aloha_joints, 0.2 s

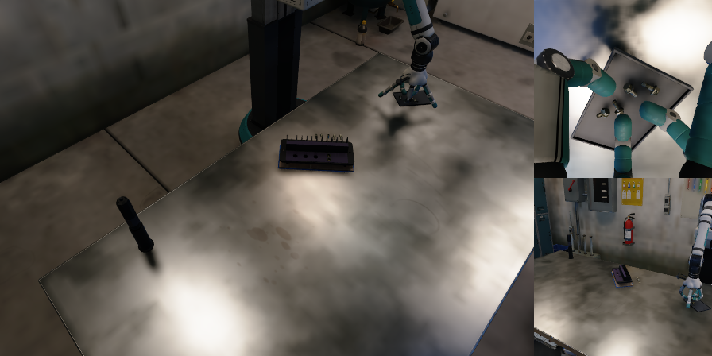R joints -1 65 77 0 37 -113, 676 7 24, 0 0 -100, -40 92 0, 33, tips 0 -24 133, 112 -36 130, 15 20 133, -15 20 133, -113 -37 129. Torso joints 755. Base. Camera 1110 -1314 973, -45 46 -76, 72 69 -1
[-0.011, 1.139, 1.352, -0.001, 0.646, -1.964, 0.21, 0.000, -0.024, 0.133, 0.112, -0.036, 0.130, 0.015, 0.020, 0.133, -0.015, 0.020, 0.133, -0.113, -0.037, 0.129, 0.755, 0.000, 0.000, 0.000]

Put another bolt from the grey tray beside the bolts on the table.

[-0.009, 1.151, 1.345, 0.008, 0.647, -1.960, 0.18, 0.000, -0.021, 0.131, 0.111, -0.036, 0.131, 0.013, 0.017, 0.131, -0.013, 0.017, 0.131, -0.110, -0.036, 0.132, 0.755, 0.000, 0.000, 0.000]
